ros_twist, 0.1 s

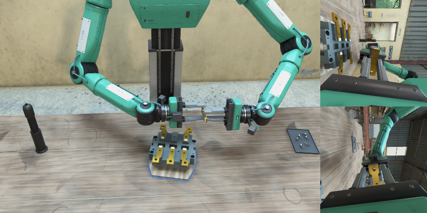R 433 102 194, -1 100 0, -17 0 99, 42. L 464 118 200, -2 -100 -1, -17 -1 99, 17. Camera 1298 -93 864, -80 4 -60, 5 100 0

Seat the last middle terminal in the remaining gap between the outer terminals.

right_twist: {linear: {x: 0.002, y: -0.003, z: -0.002}, angular: {x: 0.07, y: -0.08, z: -0.09}}
right_gripper: {position: 0.002}
left_twist: {linear: {x: 0.000, y: 0.000, z: 0.000}, angular: {x: 0.00, y: 0.00, z: 0.00}}
left_gripper: {position: 0.000}
